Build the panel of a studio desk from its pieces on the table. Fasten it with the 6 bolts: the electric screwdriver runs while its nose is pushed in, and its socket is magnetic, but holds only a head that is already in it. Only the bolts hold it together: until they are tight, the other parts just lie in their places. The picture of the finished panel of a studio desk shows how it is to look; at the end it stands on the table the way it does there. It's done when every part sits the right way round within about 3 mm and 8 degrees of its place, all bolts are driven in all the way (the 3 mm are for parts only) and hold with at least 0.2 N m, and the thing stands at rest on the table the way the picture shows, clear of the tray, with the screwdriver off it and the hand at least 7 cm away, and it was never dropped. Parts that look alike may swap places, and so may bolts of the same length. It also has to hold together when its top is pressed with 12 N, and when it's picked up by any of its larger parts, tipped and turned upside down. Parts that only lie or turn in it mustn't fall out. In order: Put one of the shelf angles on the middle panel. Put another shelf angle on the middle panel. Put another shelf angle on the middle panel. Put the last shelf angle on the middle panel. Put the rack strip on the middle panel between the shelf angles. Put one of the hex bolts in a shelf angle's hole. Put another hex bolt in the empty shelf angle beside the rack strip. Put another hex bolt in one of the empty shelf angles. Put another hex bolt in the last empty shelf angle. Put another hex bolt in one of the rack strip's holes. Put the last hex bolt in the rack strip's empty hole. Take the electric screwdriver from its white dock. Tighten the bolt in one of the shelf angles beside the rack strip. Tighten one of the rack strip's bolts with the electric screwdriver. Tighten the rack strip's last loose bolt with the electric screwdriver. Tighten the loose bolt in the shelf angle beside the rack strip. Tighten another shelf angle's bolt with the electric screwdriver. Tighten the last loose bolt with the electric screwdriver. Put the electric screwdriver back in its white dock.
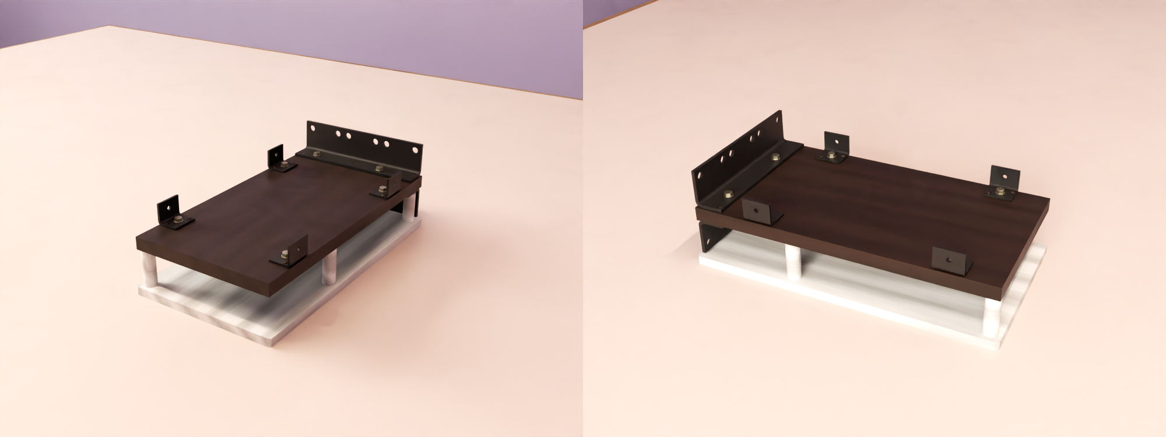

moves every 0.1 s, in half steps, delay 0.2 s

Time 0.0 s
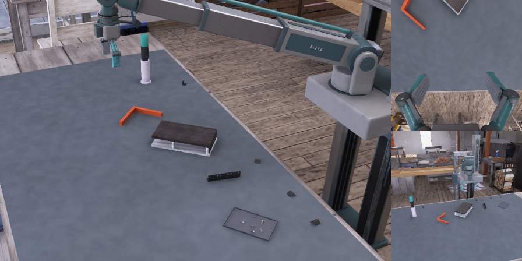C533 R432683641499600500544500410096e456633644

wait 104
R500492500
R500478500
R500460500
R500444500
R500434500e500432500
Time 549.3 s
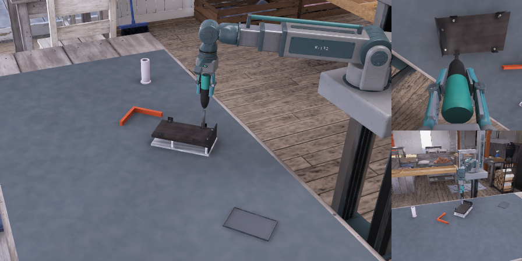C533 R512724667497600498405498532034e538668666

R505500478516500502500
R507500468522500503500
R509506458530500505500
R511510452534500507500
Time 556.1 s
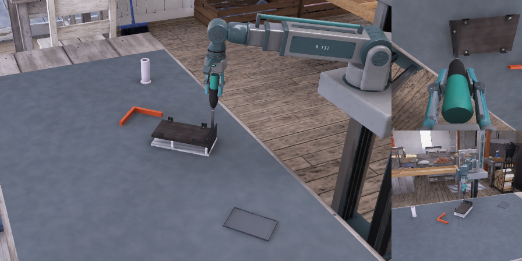C533 R520721662498600499405499533034e545665662

R506500500
R506500502
R504500506
R498500506
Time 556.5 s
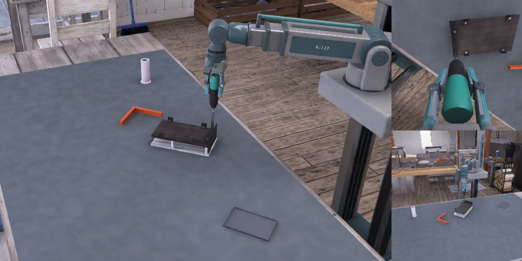C533 R520721662498600499405498533034e546666662

R494502502
hold
R498506498500500500500
R500510498
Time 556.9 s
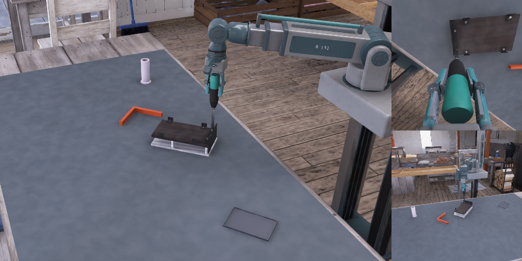C533 R520721663499600498405499533034e546666662

R500512498
R500514498
R500514500
R502514500
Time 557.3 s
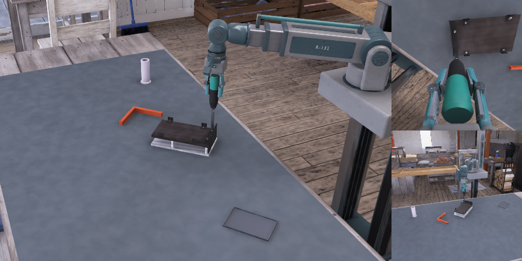C533 R520722662498600498405499533034e546666662

hold
hold
hold
hold
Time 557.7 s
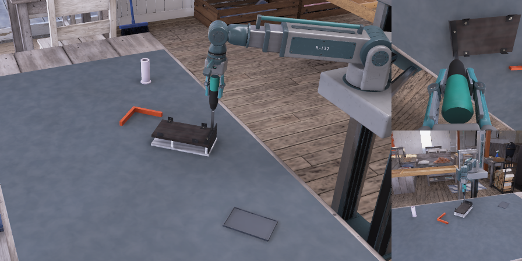C533 R520722662498600498405498533034e546667662

hold
hold
hold
R500508500
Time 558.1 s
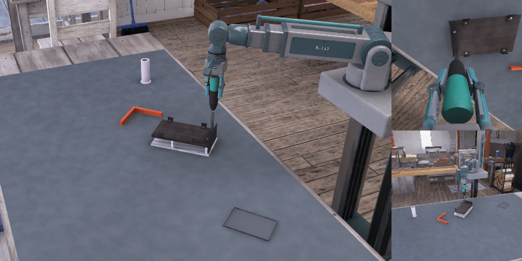C533 R520723662498600498405498533034e546667662

hold
R500508500
hold
R500510500
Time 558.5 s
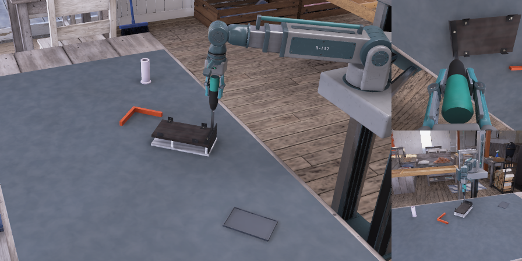C533 R520723662498600498405498533034e546667662

hold
hold
hold
hold
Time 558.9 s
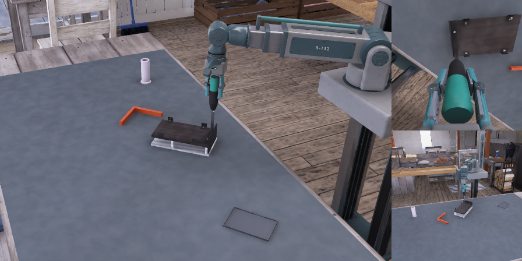C533 R520723662498600498405498533034e546667662

hold
hold
hold
hold
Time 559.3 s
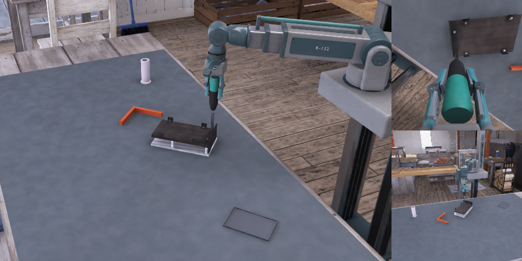C533 R520723662498600498405498533034e546668662

R502508500
hold
hold
R500508500
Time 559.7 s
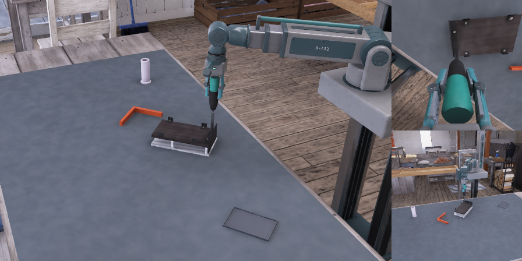C533 R520723662498600498405498533034e546668662

hold
hold
R500508500
hold
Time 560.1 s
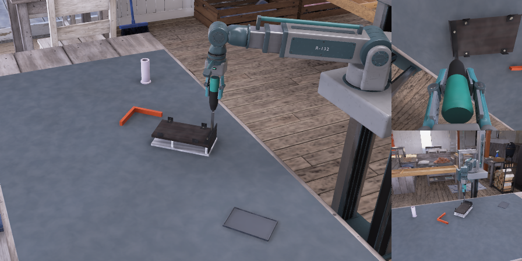C533 R520723662498600498405498533034e546668662

hold
hold
hold
R500510500
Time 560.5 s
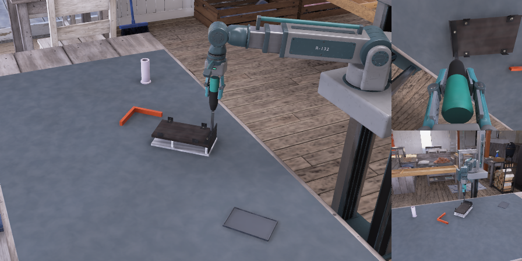C533 R520723662498600498405498532034e546668662

hold
hold
hold
hold
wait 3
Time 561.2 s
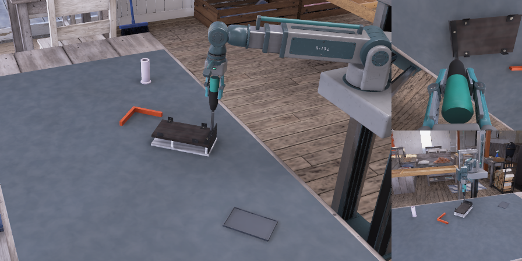C533 R520723662498600498405498532034e546668662

hold
R500508502
R502504508496500500500
R502502516490500500500
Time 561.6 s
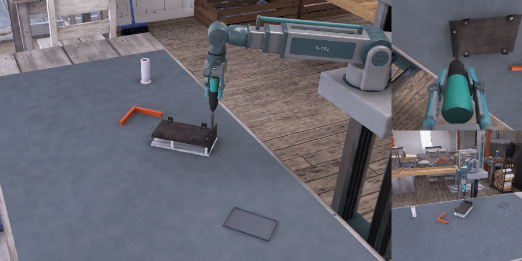C533 R520723662498600498405498532034e546668662

R501500528482500500500
R501504536474500499500
R501508546468500499500
R501510552464500499500
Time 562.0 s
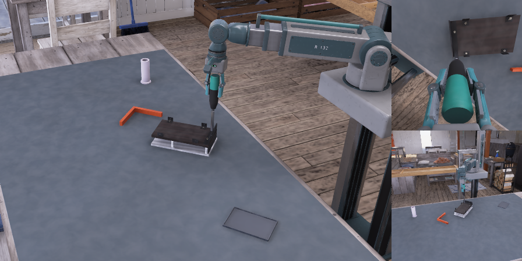C533 R520723666497599490405500532034e546668666

R501512554462502501500
R501516552464500501500
R501518548466500501500
R501516542470500501500
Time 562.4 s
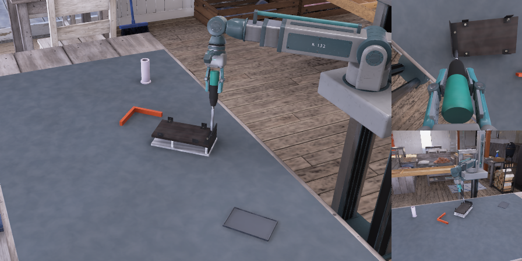C533 R520724674497595468405507532034e546670683

R501514532478500499500
R501508522486500500500
R500500512494500500500
R502488502
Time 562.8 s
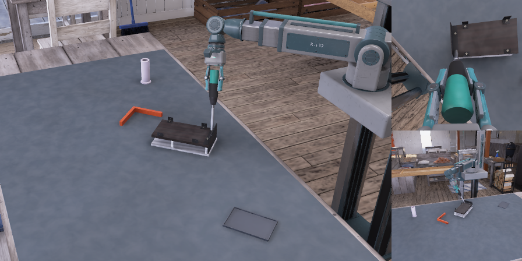C533 R521727681497587452405513530034e545676698

R500474496502500500500
R500460488506500500500
R495450472512500500500
R493448450520500499500
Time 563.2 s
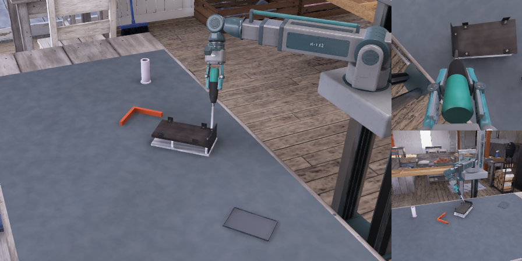C533 R521725682497587451405513530034e546675700

R488452426530500499500
R488458406538500499500
R487464396544500499500
R487472394544500499500
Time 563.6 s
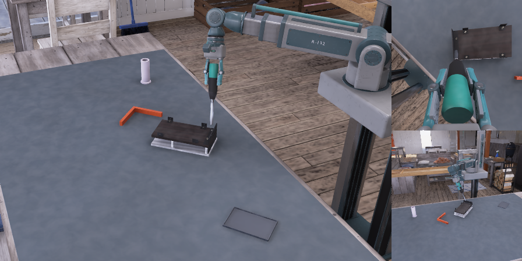C533 R519716673497593464405509531034e545666690

R486480404540500499500
R488488420534500499500
R491492442524500501500
R497496464514500502500
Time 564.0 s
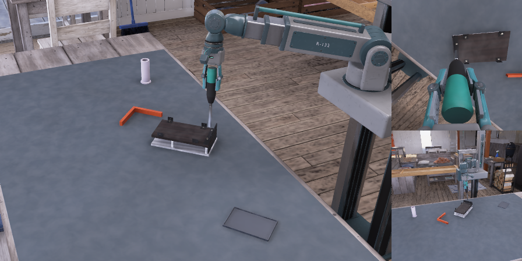C533 R517712655498599489405502532034e543659663

R500496482
R500498494502500500500
hold
R500498500
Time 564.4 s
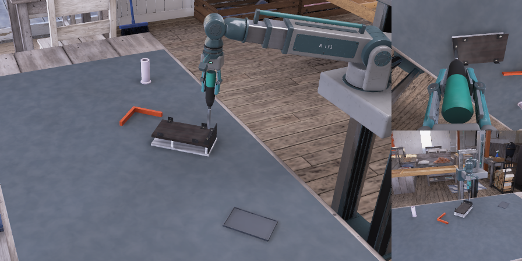C533 R516711649498600498405499532034e542658651

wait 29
R500502498
R500506496
R500514492
R498522490
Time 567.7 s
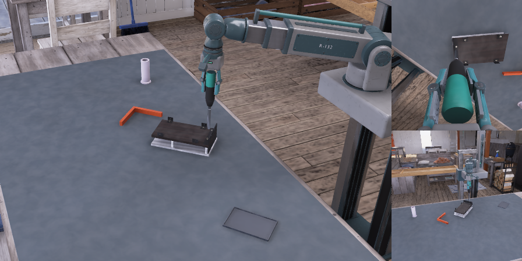C533 R516712649498600498405499533034e542658651

R498530490
R498534492
R500528496
R500520498
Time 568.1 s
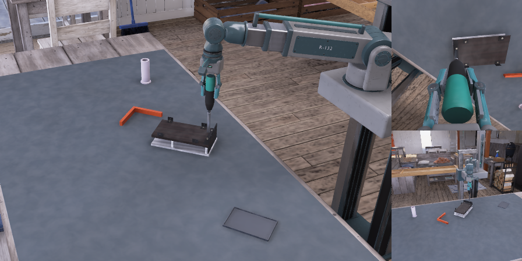C533 R516715647498600498405499533034e541661650

R500514500
R498510500
R498506500
R498502498
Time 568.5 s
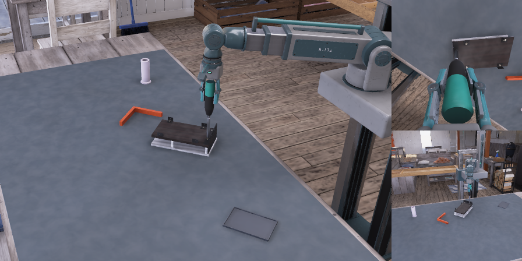C533 R516720647498600498405499533034e541665649

R502500498
R506502500
R506502504
R504502506
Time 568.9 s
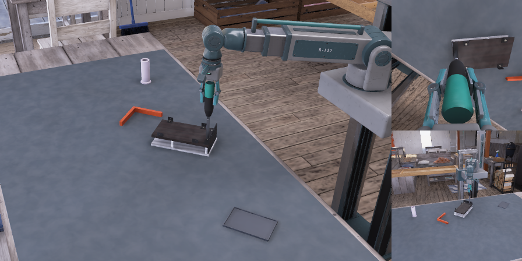C533 R515721647498600498405499533034e541666649

R498502506
R494502504
R494504500
R498508498
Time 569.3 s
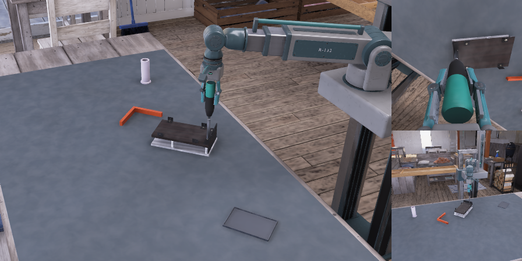C533 R516721647498600497405499533034e542666650

R500512498
R500514498
R500514500
R500514500
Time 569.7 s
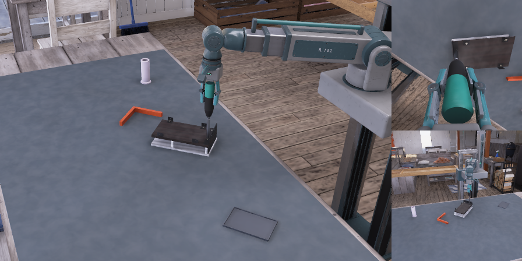C533 R516721647498600498405499533034e541666650

hold
R500510500
hold
hold
